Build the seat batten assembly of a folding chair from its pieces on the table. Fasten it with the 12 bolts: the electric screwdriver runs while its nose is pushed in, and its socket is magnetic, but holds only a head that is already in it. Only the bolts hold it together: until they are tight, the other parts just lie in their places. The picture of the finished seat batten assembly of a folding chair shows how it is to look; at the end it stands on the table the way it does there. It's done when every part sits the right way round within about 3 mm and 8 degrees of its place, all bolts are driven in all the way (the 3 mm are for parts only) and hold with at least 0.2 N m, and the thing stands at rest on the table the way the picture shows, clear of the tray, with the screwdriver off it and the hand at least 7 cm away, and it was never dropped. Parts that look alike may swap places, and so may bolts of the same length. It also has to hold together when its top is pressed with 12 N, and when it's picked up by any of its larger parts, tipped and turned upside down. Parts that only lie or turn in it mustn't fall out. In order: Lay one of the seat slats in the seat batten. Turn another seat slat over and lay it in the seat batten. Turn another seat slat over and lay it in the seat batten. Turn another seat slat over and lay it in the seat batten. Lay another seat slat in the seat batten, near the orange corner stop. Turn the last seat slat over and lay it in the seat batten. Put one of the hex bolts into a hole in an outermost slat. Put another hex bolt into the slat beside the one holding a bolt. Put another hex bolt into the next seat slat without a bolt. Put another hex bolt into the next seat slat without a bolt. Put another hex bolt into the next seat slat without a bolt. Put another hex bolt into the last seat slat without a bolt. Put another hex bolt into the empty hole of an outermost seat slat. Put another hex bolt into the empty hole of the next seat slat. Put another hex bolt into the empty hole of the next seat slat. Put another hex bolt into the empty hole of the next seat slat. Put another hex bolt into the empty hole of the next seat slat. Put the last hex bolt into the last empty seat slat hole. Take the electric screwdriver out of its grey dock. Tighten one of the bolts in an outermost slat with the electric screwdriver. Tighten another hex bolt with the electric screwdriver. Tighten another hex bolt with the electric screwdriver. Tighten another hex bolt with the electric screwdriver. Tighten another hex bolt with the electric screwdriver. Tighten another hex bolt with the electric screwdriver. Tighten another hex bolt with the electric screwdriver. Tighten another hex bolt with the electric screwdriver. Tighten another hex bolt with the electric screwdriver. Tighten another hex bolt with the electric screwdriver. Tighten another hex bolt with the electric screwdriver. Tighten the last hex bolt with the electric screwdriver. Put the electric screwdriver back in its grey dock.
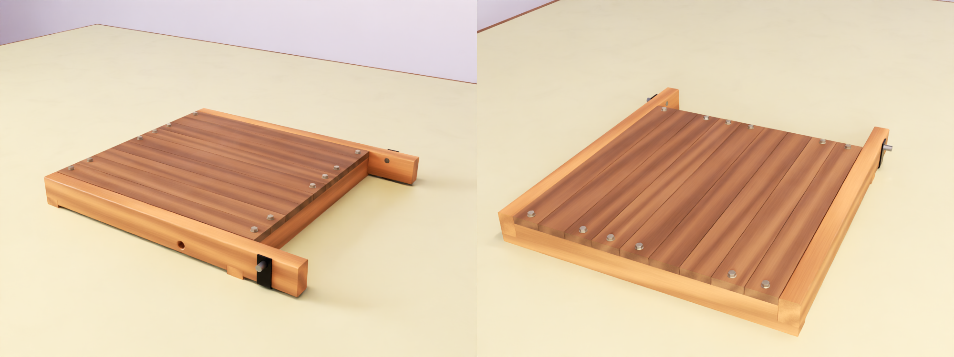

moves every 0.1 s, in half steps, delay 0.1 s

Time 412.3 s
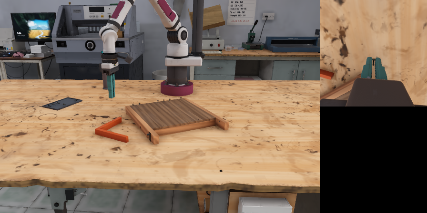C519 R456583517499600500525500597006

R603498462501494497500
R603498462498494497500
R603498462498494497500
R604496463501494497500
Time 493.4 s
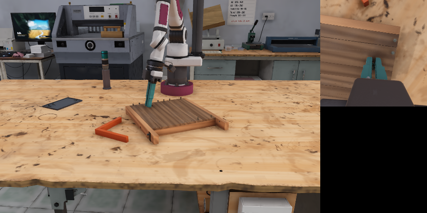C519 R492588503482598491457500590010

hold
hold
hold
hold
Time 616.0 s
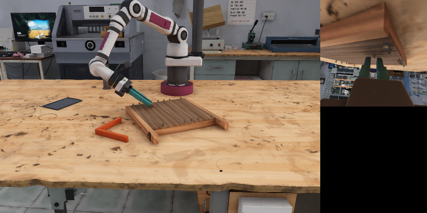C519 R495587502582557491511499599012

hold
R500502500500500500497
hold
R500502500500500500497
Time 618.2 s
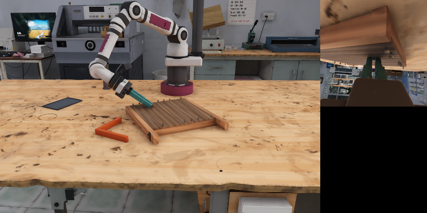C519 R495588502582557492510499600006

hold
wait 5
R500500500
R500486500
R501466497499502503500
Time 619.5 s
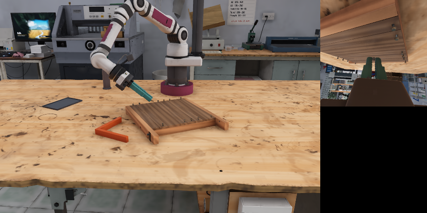C519 R496580499576564493510499599006

R506496452505500539500
R506500452505500539500
R506500452504500537500
R506500452504500537500
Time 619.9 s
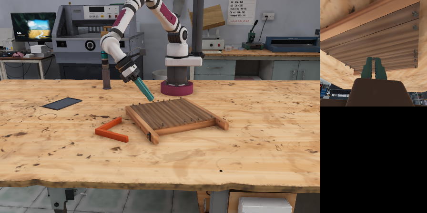C519 R497578489556583496511498599006

R504500453505500539500
R506500452505500539500
R506500452505498539500
R506500452505498539500
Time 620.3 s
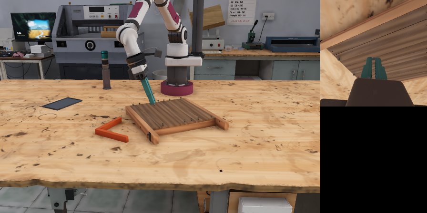C519 R498578479531595500511497599006

R506500452505500539500
R506500452504500537500
R505502450504498537500
R506502452505498539500
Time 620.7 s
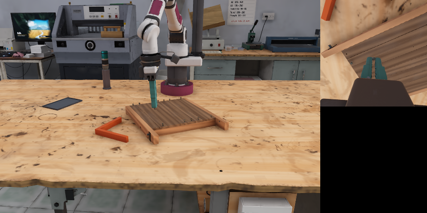C519 R499577469503600504511495599006

R506502452503498540500
R506502452503498540500
R504508453504498537500
R504516456504498535500
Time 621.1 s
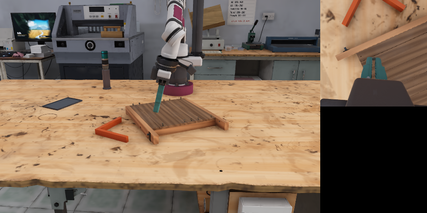C519 R501577459475596508511495599006

R504526467502498527500
R502536485500500516500
R500530496
R501514497
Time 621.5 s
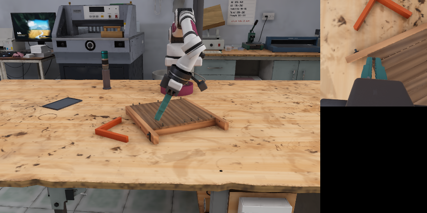C519 R502582452457590510511495599006

hold
R500500500
hold
hold
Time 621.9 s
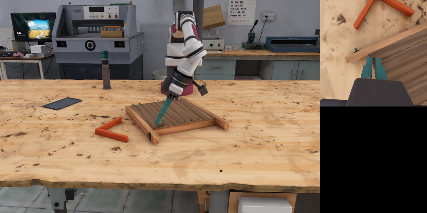C519 R502584452456589509511495599006

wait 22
R500502500
R498504501
R498506501
R500508500
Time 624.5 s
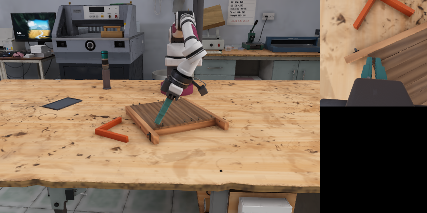C519 R502584452456589509511495599006

R500506500
R498504501
R498504501
R497504499
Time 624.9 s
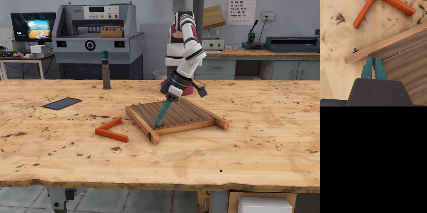C519 R501586452456589509511495599006

R497504499
hold
R498502501
R498504501
hold
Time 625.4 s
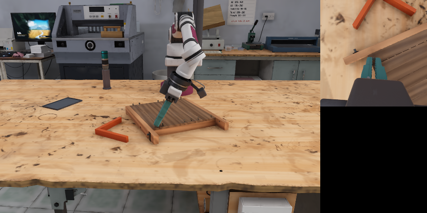C519 R501586452456590509511495599006

hold
hold
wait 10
R500504500
R500506500
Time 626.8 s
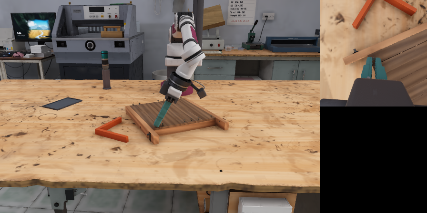C519 R501586452457590509511495599006

R500506500
R500506500
hold
hold
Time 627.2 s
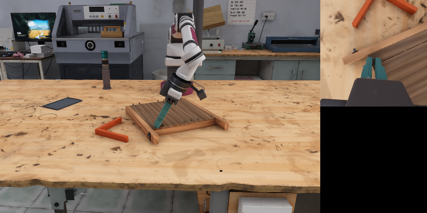C519 R501588452456589509511495599006

hold
hold
hold
hold
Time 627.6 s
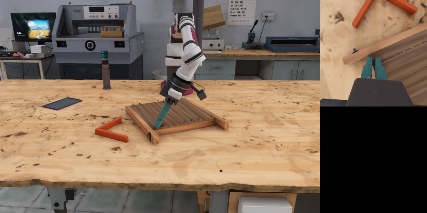C519 R501588452456589509511495599006

hold
hold
hold
hold
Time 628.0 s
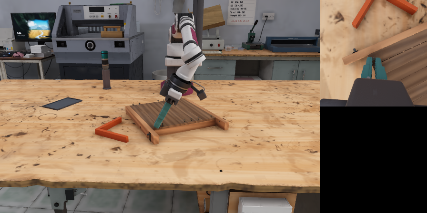C519 R501588452456589509511495599006

hold
hold
hold
hold
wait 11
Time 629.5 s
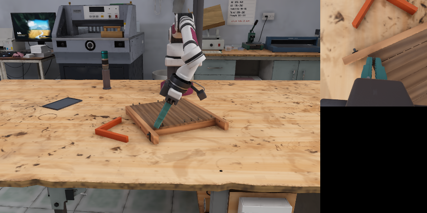C519 R501588452456589509511495599006

hold
hold
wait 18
R500502500500500500506
hold
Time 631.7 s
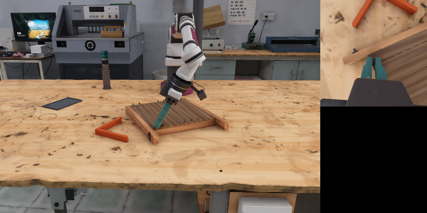C519 R501588452456589509511495599006

R500500500
R500486500
R499466503500500500540
R489458521499500498540
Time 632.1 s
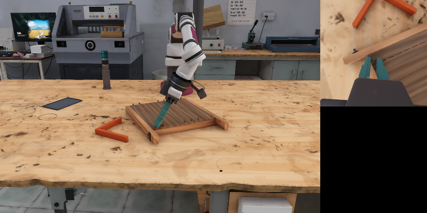C519 R501586452456589509511495599019

R478462548501502497536
R466466572500502496500
R459470587500502496500
R458472593
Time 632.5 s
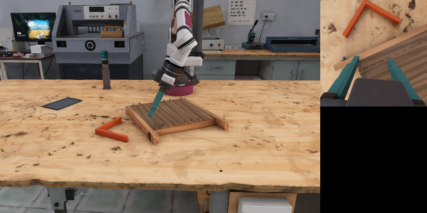C519 R496578463458591508511496599062

R459472595502504496500
R456472594501504495500
R456474594501504495500
R457474596502504496500
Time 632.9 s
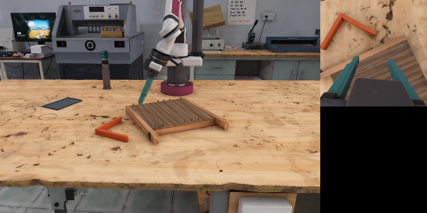C519 R487572482462592507512497599062

R457472596501504497500
R456472594501504497500
R456474594502504496500
R456474594502502496500
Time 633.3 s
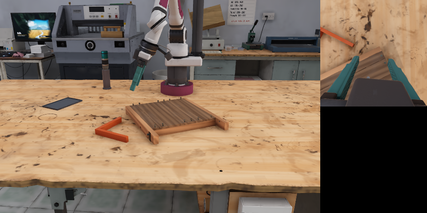C519 R478567502464593507514498599062

R456474594501502497500
R458474593501504497500
R458472593502504496500
R456472594502504496500
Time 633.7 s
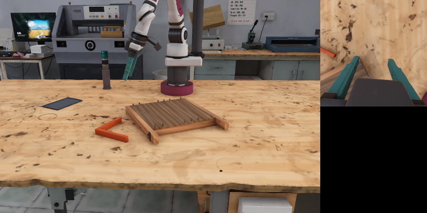C519 R469561521468594507516499599062

R454472595
R456474594501502497500
R456474594501502497500
R456472594502504496500
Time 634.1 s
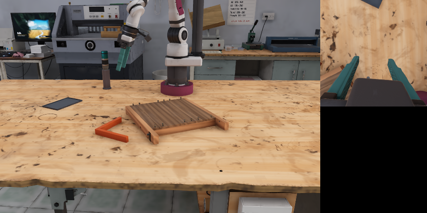C519 R460556541471596505516499599062

R456472594
R456472594503504498500
R456472594501504497500
R454472595501502497500
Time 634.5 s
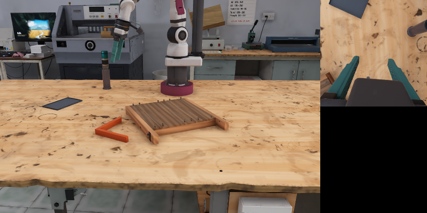C519 R451550560474596505518499598062

R455474597503502498500
R454474595503504498500
R456472594502504496500
R457472596502502496500
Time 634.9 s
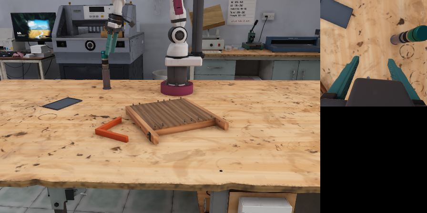C519 R442545579477597505520500598062

R457474596502502496500
R457478591501502497500
R457486588502502499500
R467504566502502499500
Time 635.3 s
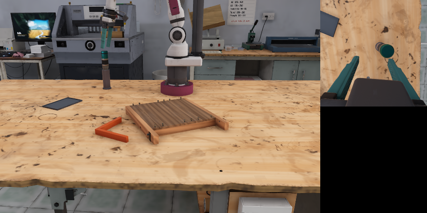C519 R433540598480598503520501598062

R482522536
R494524513
R499512505
hold
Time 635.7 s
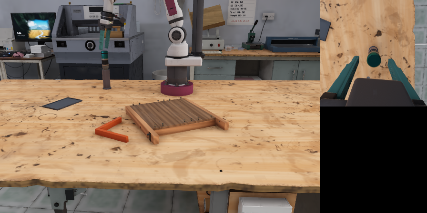C519 R430543605480598504521500598062

R500500500
hold
hold
hold
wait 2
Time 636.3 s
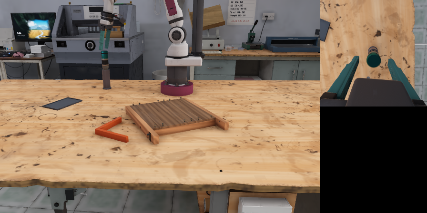C519 R430543605480598504521500598062

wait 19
R500502500
R500516500
R498534501
R499552503
R499564503500500500484
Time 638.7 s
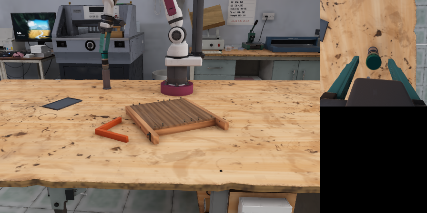C519 R430548605480598504521500598062

R500560500
R500544500
R500524500
R500508500500500500460
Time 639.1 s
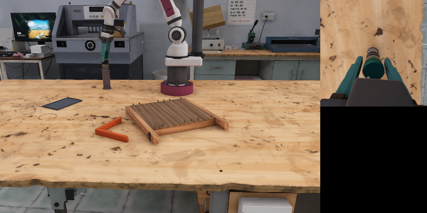C519 R430559606480598504521500598046

R500502500500500500460
R500500500500500500490
R500500500500500500490
R500500500500500500490
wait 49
R500490500
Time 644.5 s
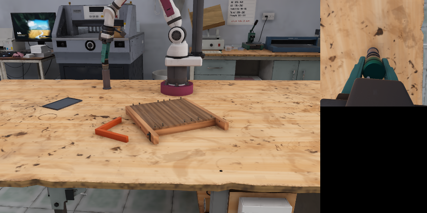C519 R430560605480598504521500598036

R500470500
R500442500
R500414500
R500400500
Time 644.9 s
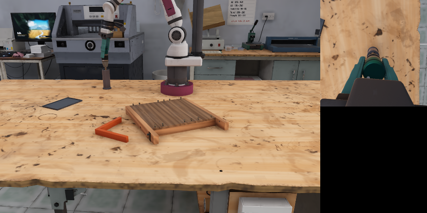C519 R430552605480598504521500598036

R499394498
R505406485
R516428460
R528460434
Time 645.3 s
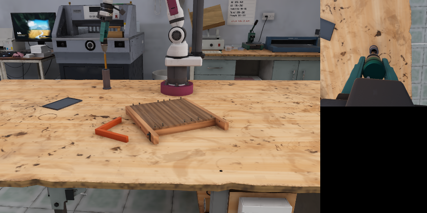C519 R431531603480598504521500598036

R538490416500500500500
R542510407
R543518404
R545518403
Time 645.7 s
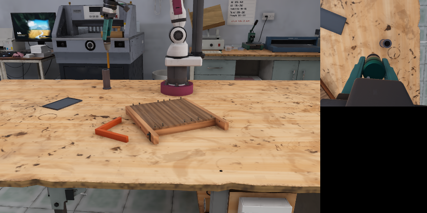C519 R439530586480598506522499598036

R545516403
R545516403
R545518403
R545518403
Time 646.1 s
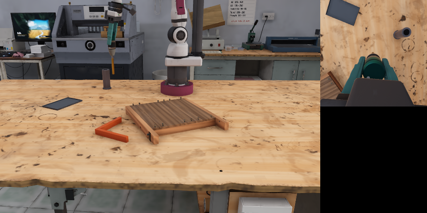C519 R448534566480598506522499598036

R545518403
R546518402
R545518403
R545518403
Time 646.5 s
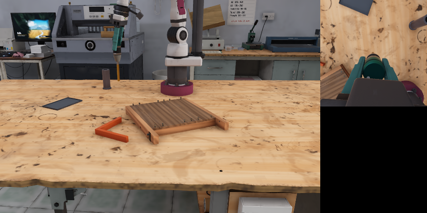C519 R457538546480598506522499598036

R545518403
R545518403
R545518403496500498500
R543518404
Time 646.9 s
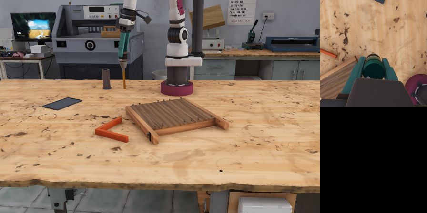C519 R466542526480598506522499598036

R542518407
R536522427
R522528454
R508524479
